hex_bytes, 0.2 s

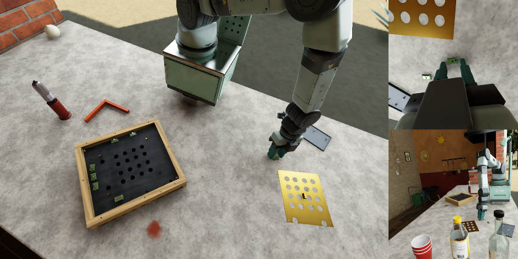R 370 626 301, 3 98 -17, -98 0 -18, 34. Camera 644, 5 84 54, 100 -6 0

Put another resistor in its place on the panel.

7F87FE81F800800800A33
